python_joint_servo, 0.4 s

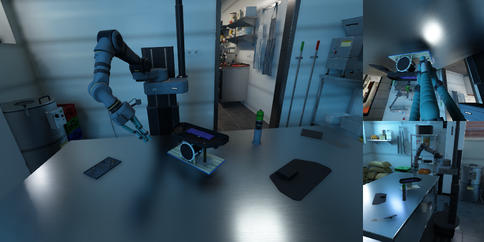R joints 37 -21 56 97 22 60 -41, 534 -42 128, -11 54 -84, -40 -80 -46, 12. Torso joints 817. Base. Camera 1294 107 512, -93 3 -37, 5 100 -5
arm.servo_j([0.638, -0.364, 0.976, 1.687, 0.390, 1.046, -0.715])
arm.gripper.move(0.012)
torso.move(0.817)
base.move(0.000, 0.000, 0.000)

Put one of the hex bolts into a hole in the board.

arm.servo_j([0.708, -0.434, 1.096, 1.824, 0.754, 1.289, -1.431])
arm.gripper.move(0.007)
